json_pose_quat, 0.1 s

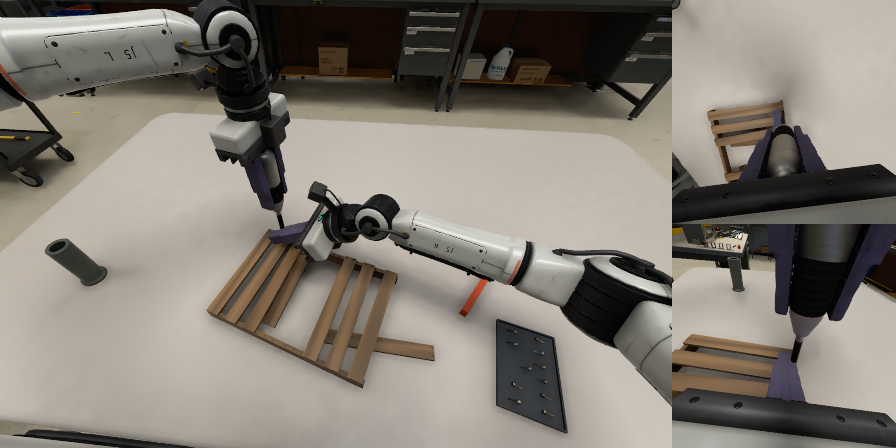R 511 181 44, 21 80 -56, 97 -26 0, 0. L 518 168 163, 4 -3 -100, 96 -28 5, 37. Base. Head 6 48. Camera 147 8 508, 67 7 -74, 11 -99 0
{"right": {"position": [0.511, 0.181, 0.044], "rotation": [0.287, -0.701, -0.538, -0.371], "gripper": 0.000}, "left": {"position": [0.518, 0.168, 0.163], "rotation": [0.026, 0.801, 0.598, 0.008], "gripper": 0.037}, "base": [0.000, 0.000, 0.000], "head": [0.111, 0.838]}

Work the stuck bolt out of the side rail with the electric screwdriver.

{"right": {"position": [0.526, 0.161, 0.018], "rotation": [0.260, -0.721, -0.537, -0.353]}, "left": {"position": [0.515, 0.173, 0.161], "rotation": [0.049, 0.800, 0.597, 0.036], "gripper": 0.000}}
